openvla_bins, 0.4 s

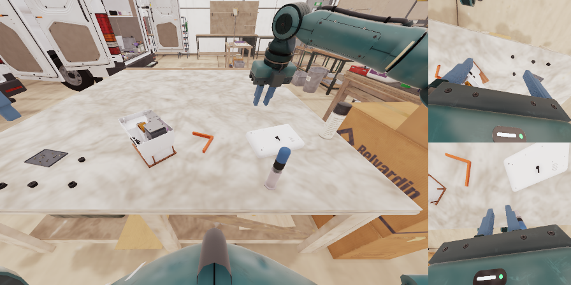R 158 -139 479, -5 61 79, 99 -7 12, 26. L -468 -58 285, 0 77 64, -100 0 0, 110. Base. Head 0 40. Camera 518, 0 -77 -64

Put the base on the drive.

181 143 178 146 117 123 59 128 128 128 128 128 128 255 128 128 128 128 128
